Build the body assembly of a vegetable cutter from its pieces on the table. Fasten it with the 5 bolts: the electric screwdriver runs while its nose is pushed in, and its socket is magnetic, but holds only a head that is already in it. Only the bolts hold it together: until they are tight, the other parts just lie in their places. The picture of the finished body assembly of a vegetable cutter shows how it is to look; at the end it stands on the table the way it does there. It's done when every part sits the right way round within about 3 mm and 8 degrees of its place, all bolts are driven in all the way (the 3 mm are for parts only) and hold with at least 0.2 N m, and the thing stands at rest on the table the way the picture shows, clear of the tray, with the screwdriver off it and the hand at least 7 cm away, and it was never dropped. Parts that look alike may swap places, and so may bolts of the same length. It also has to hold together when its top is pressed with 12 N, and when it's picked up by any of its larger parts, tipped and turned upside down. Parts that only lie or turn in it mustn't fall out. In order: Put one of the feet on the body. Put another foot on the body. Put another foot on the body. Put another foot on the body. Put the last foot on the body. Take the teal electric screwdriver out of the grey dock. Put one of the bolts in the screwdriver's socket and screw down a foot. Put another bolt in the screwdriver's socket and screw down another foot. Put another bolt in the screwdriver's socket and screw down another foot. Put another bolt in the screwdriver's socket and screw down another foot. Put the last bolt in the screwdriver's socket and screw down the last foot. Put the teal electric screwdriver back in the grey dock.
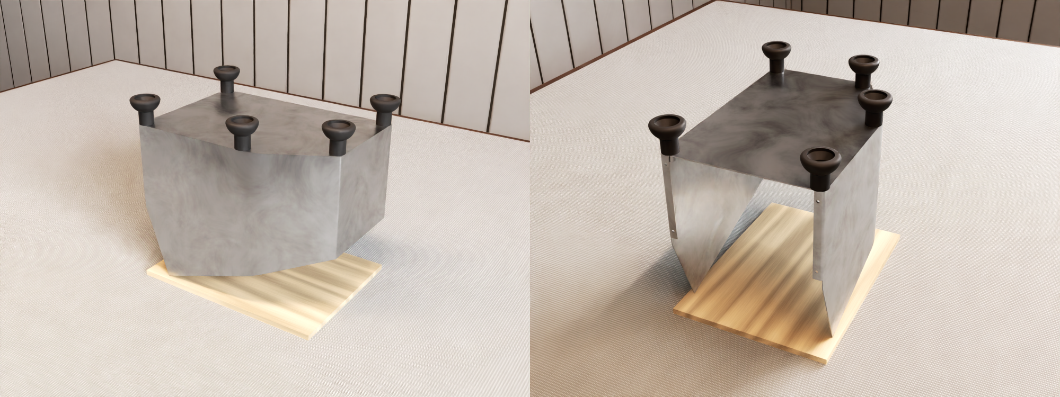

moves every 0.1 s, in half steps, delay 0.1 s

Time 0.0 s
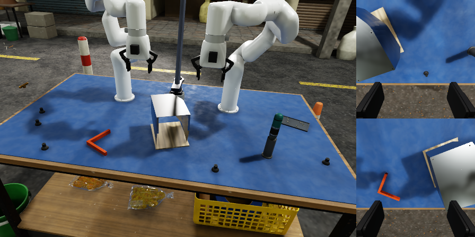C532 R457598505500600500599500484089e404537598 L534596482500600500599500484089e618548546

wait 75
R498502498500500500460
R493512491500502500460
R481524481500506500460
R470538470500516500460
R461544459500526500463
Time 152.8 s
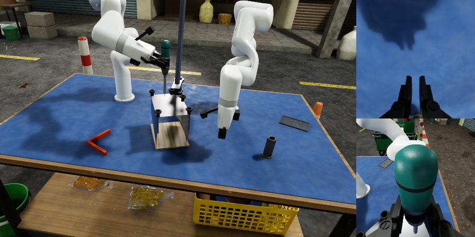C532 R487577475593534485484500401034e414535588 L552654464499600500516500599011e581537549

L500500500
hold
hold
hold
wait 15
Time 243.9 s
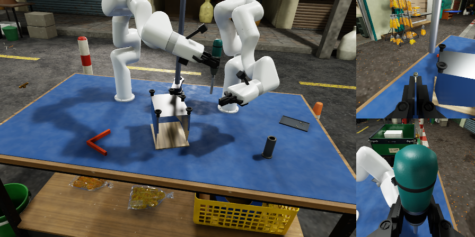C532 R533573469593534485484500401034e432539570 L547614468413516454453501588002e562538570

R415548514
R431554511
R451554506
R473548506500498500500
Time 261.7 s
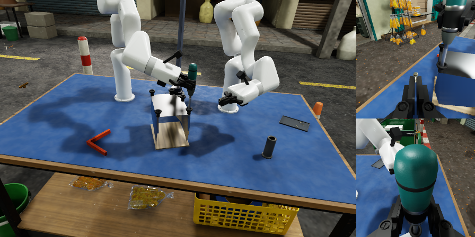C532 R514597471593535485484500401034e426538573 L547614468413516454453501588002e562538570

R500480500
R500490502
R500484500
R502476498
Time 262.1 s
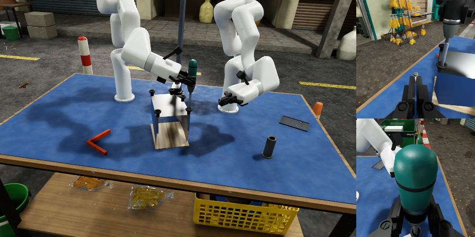C532 R514593471593534485484500401034e426537574 L547614468413516454453501588002e562538570

R508468499
R518460497
R536450495
R551452494
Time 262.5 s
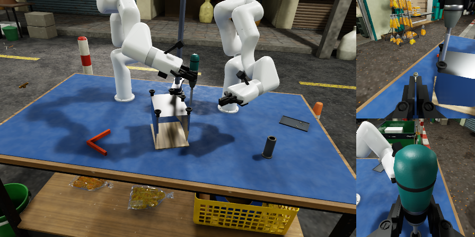C532 R516586471593534485484500401034e425537575 L547614468413516454453501588002e562538570

R569452493
R577454490
R583458490
R579468488
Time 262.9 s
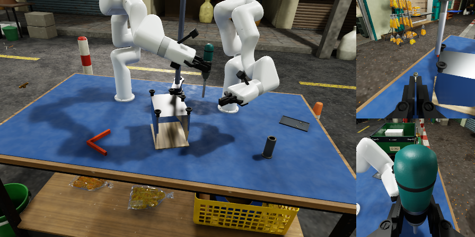C532 R530576469593535486485500401034e430539571 L547614468413517454453501588002e562538570

R563484489
R545500493
R522508496
R510512499
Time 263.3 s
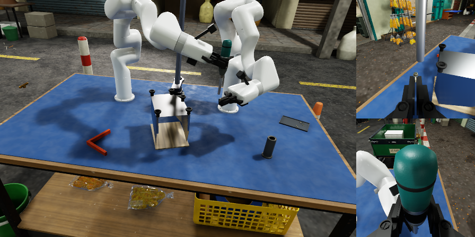C532 R544572467593535486485500401034e436542566 L547614468413517454453501588002e562538570

R504510500
R502510500
R500506498
hold
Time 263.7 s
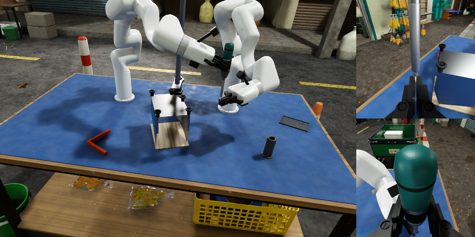C532 R545574466593534485484500401034e437542565 L547614468413517454453501588002e562538570

R500500500
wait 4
R498498500
hold
hold
hold
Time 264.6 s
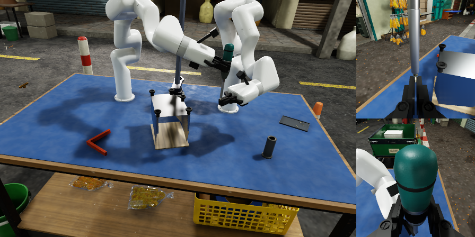C532 R545575466593534485484500401034e438543565 L547614468413516454453501588002e562538570

hold
R500502500
R500506500
R500506502
R500504500
hold
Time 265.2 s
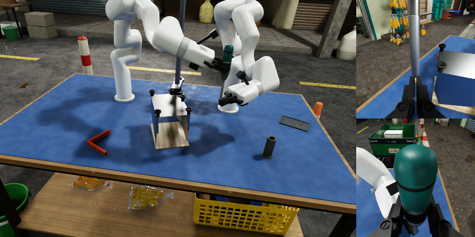C532 R545576466593534485484500401034e438543565 L547614468413517454453500588002e562538570

R502502500
R500502502
R500504504 L498498500
R498504502
R498504498
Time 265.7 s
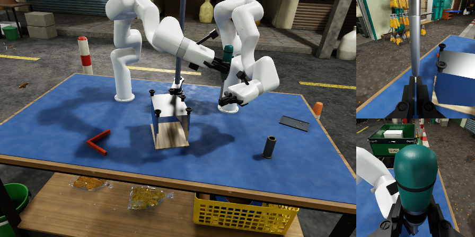C532 R545576467593534485484500401034e437542565 L547614468413517454453500588002e562538570

R500504496
R502504494 L500498500500500502500
R502502498
hold
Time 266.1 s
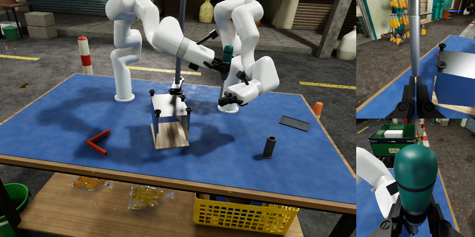C532 R545576466593535485484500401034e438543565 L547614468413517454453500588002e562538570

R500502502
hold
hold
hold
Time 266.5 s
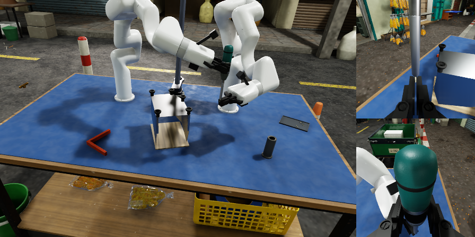C532 R545576466593534485484500401034e437543565 L547614468413516454453500588002e562538570

Re493500491
R500500500
hold
hold
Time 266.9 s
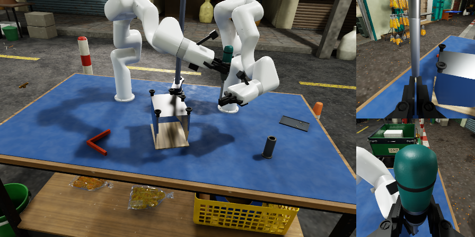C532 R545577466593534485484500401034e436543564 L547614468413516454453500588002e562538570

R502498500
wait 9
R500500500
hold
hold
hold
L500500500500500500505
hold
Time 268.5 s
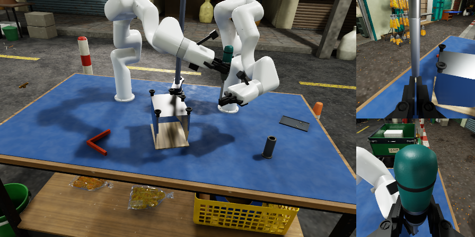C532 R545577466593534485484500401034e436543564 L547614468413516454453500588002e562538570

R500498500
L500500500
hold
hold
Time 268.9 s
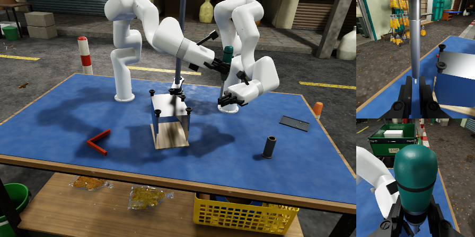C532 R545577466593534485484500401034e436543564 L547614468413516454453500588011e562538570

hold
L504502502
L506502504
R500496500 L510502505
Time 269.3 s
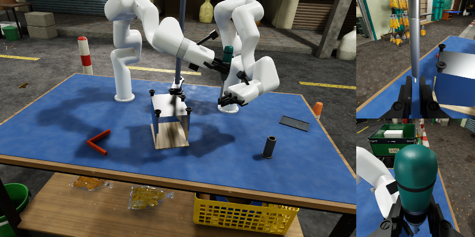C532 R545577466593534485484500401034e436543564 L548614468413516454453500588011e562538570

L512502505
R500494502 L512502505
L508502505
R500496500
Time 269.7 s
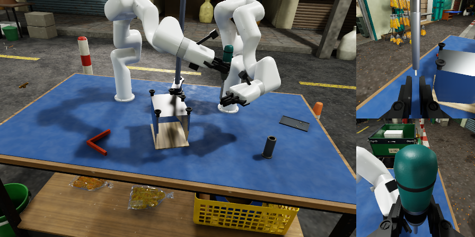C532 R545576467593534485484500401034e436543564 L550615469413516454453500588011e562537569

hold
L500500500
hold
hold
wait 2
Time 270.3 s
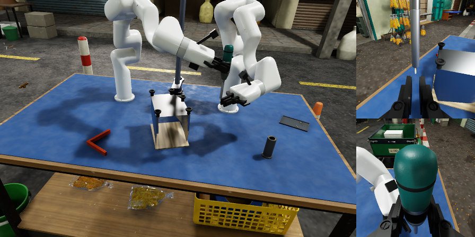C532 R545576467593534485484500401034e436543564 L550615469413516454453500588011e562537569

hold
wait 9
R498494500 L506502502500500500503
R498488502 L517504509502500500503
R491480507 L539506515514496503503
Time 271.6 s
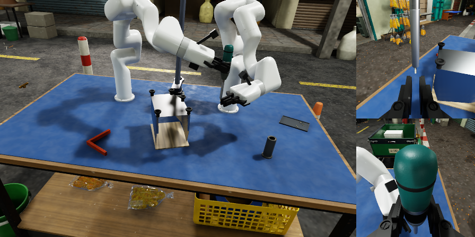C532 R545576467593534485484500401034e436542564 L551615470413516454453500588011e563537569

R481476517 L559508518532492506503e506498496
R468480528 L571508515547488510503
R459488537 L573506510559486510495e495500486
R450496546 L578506506565480511500
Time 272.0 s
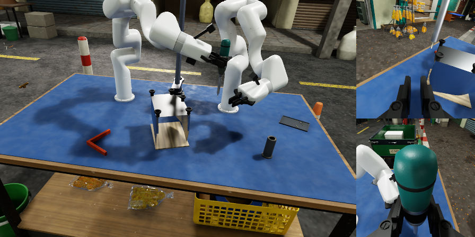C532 R541572470593534485484500401034e433540569 L562617473415522453449479583014e563537568

R444502550 L576504506567476513500
R444506548 L576504508565474513500
R444512546 L578502508563472511500
R446516546 L578506508561470511500
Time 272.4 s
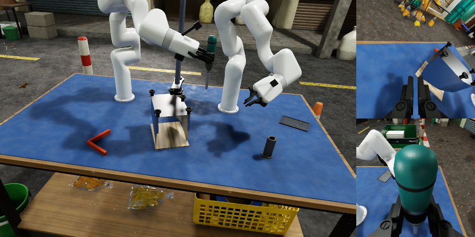C532 R529572481593534485484500401034e424536581 L579618475420538453441439552006e563537564

R446520548 L580506508559468510500e525494488
R444524550 L584508508559464510500
R446526548 L581508510557462510500
R451532544 L579508512557458510500
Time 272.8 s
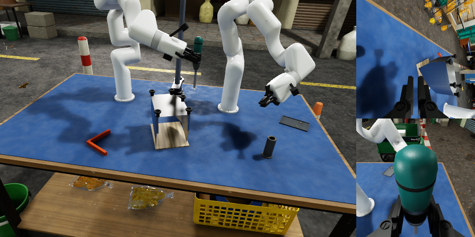C532 R518576491593534485484500401034e416535592 L597619477427552455440420504006e567536561

R457536541 L579510516555456510500
R470540530 L573512517551456510500e522498496
R485538519 L573514519552454508500
R495532510 L571516519550452508500
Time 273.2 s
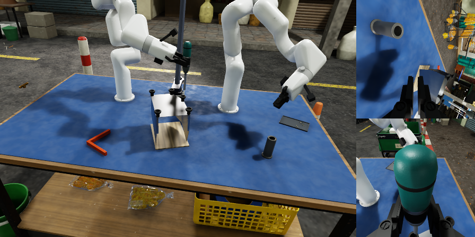C532 R508584500593534485484500401034e411536601 L614622480437565457455424453006e573536559

R498524504 L571516521548448508500
R500520500 L574518528546446507500
R500514500 L574520530544446505500
R500510500 L574524532542444505500
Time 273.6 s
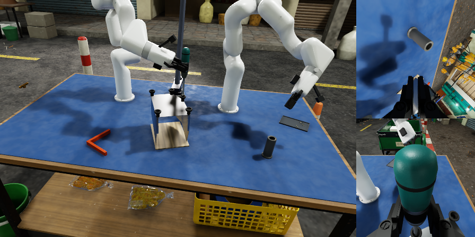C532 R508590501593534485484500401034e411536600 L630625485448576461485447417006e577536558

R500508498 L572526533540440505500
R500504498 L567526537536440505500
R500502500 L567528539534438503500
L561530539532438502500e516500507
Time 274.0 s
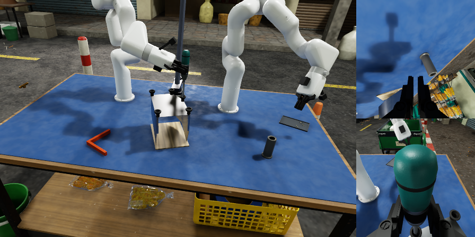C532 R508592501593534485484500401034e411536600 L646631493461585464527474407006e582535557

R500502500 L557536540530438502500
L557540542528434502500
L557540542524434500500
L553544544522434500500
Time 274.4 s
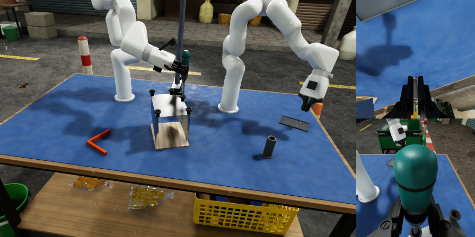C532 R508593501593534485484500401034e412536599 L659638502475592469569494428006e586536558

L549548546520432500500
L545552543518432497500
L539554541516430495500
L531560536512432495500
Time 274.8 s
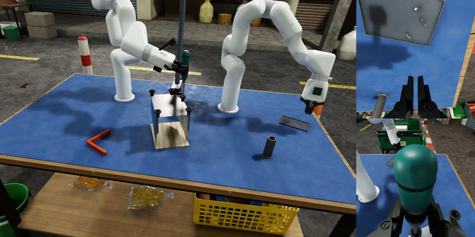C532 R508593501593534485484500401034e412536599 L671648512489596475595503470006e592536559

L528562530508436495500
L519558519504452496500
L511546511502470496500e532508500
L504534506502484498500
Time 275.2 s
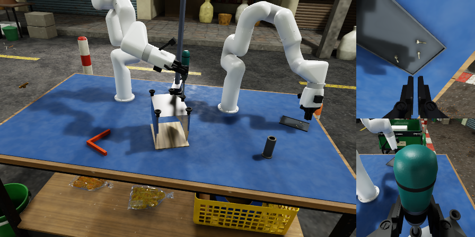C532 R508593501593534485484500401034e412536599 L677661518502598479599501515006e600538562

L502522502
L500516504500498498500
L500510500
L500508500
